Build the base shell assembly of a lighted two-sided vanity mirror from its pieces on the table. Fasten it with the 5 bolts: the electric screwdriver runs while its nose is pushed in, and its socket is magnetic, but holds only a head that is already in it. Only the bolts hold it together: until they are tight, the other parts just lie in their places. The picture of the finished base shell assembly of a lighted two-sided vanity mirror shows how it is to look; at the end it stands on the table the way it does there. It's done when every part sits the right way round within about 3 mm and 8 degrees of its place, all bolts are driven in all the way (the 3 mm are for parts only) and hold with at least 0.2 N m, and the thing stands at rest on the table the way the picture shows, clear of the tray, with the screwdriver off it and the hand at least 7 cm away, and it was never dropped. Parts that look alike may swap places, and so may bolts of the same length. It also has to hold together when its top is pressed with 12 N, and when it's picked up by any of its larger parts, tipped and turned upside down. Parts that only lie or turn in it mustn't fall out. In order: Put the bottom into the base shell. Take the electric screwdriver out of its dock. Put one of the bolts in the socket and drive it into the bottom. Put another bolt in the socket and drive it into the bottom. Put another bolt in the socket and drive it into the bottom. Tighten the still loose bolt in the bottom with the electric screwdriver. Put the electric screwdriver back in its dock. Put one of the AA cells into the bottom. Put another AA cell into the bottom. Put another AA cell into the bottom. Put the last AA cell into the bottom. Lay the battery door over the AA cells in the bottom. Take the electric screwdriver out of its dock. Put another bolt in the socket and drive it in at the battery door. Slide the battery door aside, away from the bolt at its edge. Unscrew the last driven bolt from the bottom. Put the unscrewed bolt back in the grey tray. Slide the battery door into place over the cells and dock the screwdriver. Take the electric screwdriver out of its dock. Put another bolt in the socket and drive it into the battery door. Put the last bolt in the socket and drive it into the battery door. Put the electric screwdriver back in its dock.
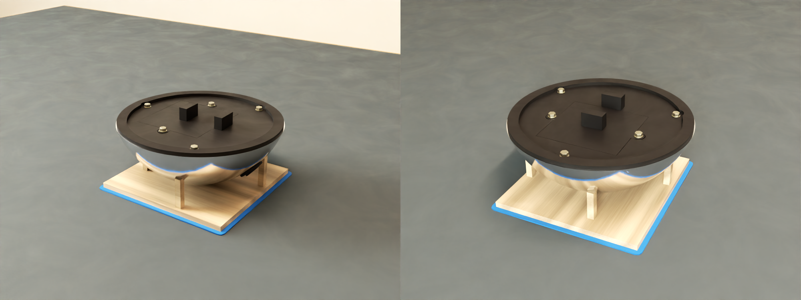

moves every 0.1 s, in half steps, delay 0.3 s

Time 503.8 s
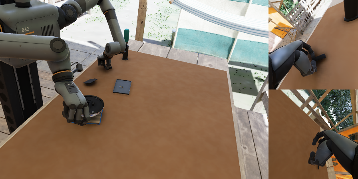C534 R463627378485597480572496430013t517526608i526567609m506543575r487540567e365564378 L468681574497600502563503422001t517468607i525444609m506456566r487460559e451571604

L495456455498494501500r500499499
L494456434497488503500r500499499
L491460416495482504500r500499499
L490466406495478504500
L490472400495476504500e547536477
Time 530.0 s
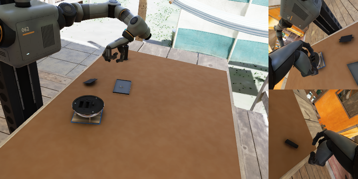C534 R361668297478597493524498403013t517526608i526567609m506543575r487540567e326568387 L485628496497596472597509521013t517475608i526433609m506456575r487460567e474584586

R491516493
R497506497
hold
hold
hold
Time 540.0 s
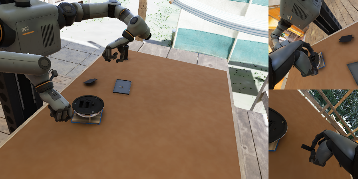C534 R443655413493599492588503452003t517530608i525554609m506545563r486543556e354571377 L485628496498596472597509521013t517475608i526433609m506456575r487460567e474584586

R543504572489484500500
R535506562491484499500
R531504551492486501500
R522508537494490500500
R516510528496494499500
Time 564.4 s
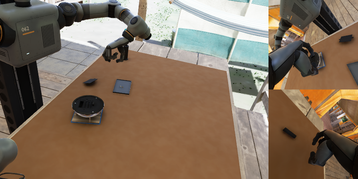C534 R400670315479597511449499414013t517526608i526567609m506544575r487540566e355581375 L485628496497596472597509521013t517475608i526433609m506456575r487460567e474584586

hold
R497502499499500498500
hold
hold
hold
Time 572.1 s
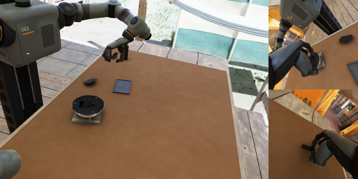C534 R415673308505600503442506419002t517531608i525555609m506545563r486543556e362587375 L485628496497596472597509521013t517475608i526433609m506456575r487460567e474584586

R514470599510524492500
R517474602510524492500
R516478605511524494500
R516480605511522496500
R518482604511522496500e506490500
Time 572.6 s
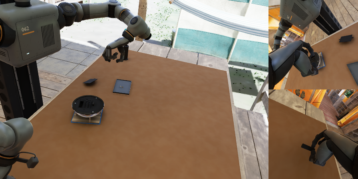C534 R418664332514599507429515431002t517532608i525555609m506545563r486543556e355579375 L485628496497596472597509521013t517475608i526433609m506456575r487460567e474584586

R521484605512522498500
R521488607512522498500
R522490605511522500500
R522488605511522500500t501504498
R525490606511522502500
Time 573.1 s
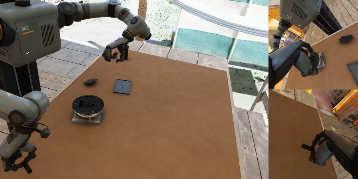C534 R422659360520597512417523449002t517532608i525555609m506545563r486543556e354577376 L485628496497596472597509521013t517475608i526433609m506456575r487460567e474584586

R526492603511522502500
R526494603510520503500e547514500
R526494603510520505500
R527494601511520507500
R529496600511522507500
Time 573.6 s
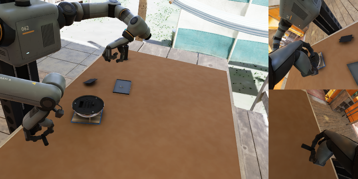C534 R427656389522596516409526469002t517531607i525555609m506545563r486543556e362580375 L485628496497596472597509521013t517475608i526433609m506456575r487460567e474584586

R528498603509522507500
R528498603509522507500
R530498602508520510500i500495497
R530498602508520510500
R529500600508522512500
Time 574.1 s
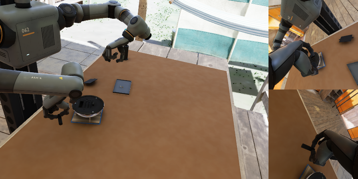C534 R434655418519596520403522490002t517531607i525555609m506545563r486543556e378586377 L485628496498596472597509521013t517475608i526433609m506456575r487460567e474585585

R531502597507522513500
R528502590507520513500
R525504582505520513500
R523506570504518511500
R521506558503516509500t500504499
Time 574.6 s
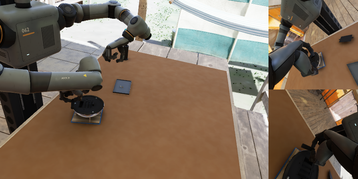C534 R441655446512597522401510510002t517531607i525555609m506545563r486543556e397594384 L485628496497596472597509521013t517475608i526433609m506456575r487460567e474585585

R516508545503512508500
R511510530502508506500
R506508517
R502504506
hold
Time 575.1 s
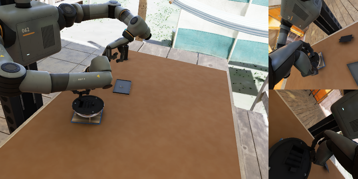C534 R446657462505597523403500524002t517531608i525555609m506545563r486543556e408600393 L485628496497596472597509521013t517475608i526433609m506456575r487460567e474585585

hold
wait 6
Rt501505498
hold
hold
hold
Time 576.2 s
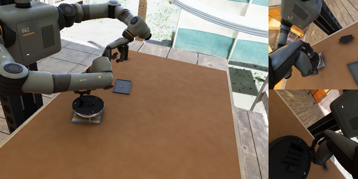C534 R446657464505597524403499525002t517531608i525555609m506545563r486543556e410601395 L485628496497596472597509521013t517475608i526433609m506456575r487460567e474585585

R499502498
R501508491498502501500
R501512485
R501516480499502503500
R501516480
R502518487
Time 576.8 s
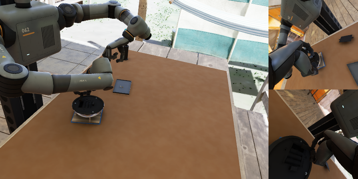C534 R446658463505597523403499526002t517531607i525555609m506545563r486543556e409602395 L485628496497596472597509521013t517475608i526433609m506456575r487460567e474585586

R502516493
R501510496
R499502498
hold
hold
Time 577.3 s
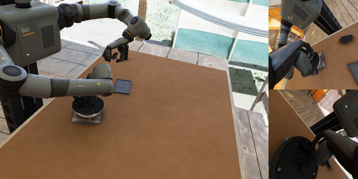C534 R447663459504597523404498527002t517531607i525555609m506545563r486543556e408603394 L485628496497596472597509521013t517475608i526433609m506456575r487460567e474585586

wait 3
R500502500
R500506500
R499508498499500498500
R501508497
hold
R500502500
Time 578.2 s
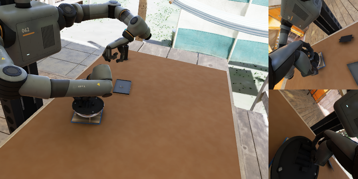C534 R447664459504597522404498527002t517531607i525555609m506545563r486543556e408603394 L485628496497596472597509521013t517475608i526433609m506456575r487460567e474585586

hold
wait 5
R499500498
R499500496
R499500496
R499500496502500499500
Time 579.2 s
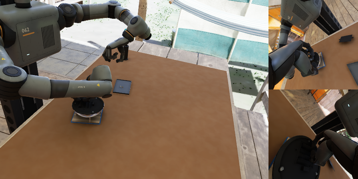C534 R447665458505597522404499527002t517532607i525555609m506545563r486543556e408604394 L485628496497596472597509521013t517475608i526433609m506456575r487460567e474585586

hold
R499502498
Rt502504499
R499500498
hold
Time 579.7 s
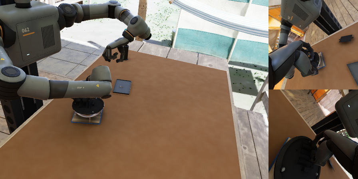C534 R447665458505597523404499527002t517532607i525555609m506545563r486543556e407604393 L485628496497596472597509521013t517475608i526433609m506456575r487460567e474585586

hold
hold
hold
R499500498501502502500t501503499i500496498
Rt500501499i500499499
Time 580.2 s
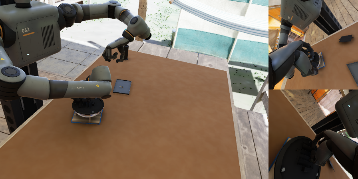C534 R447665458505597523404499527002t517532607i525555609m506545563r486543556e407604393 L485628496497596472597509521013t517475608i526433609m506456575r487460567e474585586

R499502498500500500500t500499500i500501500
Rt500498500i500502500
R500500500t500498500i500502500
Rt501495500i501508500m500499504r500499503
Ri501509500m500500506r500498506
